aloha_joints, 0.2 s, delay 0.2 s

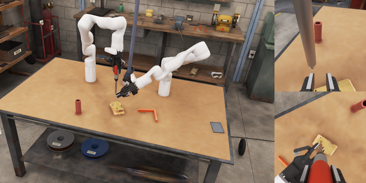R joints 21 43 -58 46 37 103 96, 477 31 367, 0 1 -100, -40 -92 -1, 34. L joints -37 56 -68 127 -14 -3 83, 457 53 167, 23 -78 -58, -96 -29 1, 20. Camera 1915 461 1125, -84 -16 -52, -23 97 8
[-0.647, 0.975, -1.183, 2.217, -0.244, -0.049, 1.443, 0.23, 0.366, 0.754, -1.009, 0.810, 0.641, 1.805, 1.675, 0.40]

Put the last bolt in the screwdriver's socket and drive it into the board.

[-0.687, 1.364, -1.139, 2.192, -0.007, -0.029, 1.639, 0.09, 0.324, 0.777, -1.056, 0.888, 0.663, 1.748, 1.722, 0.00]
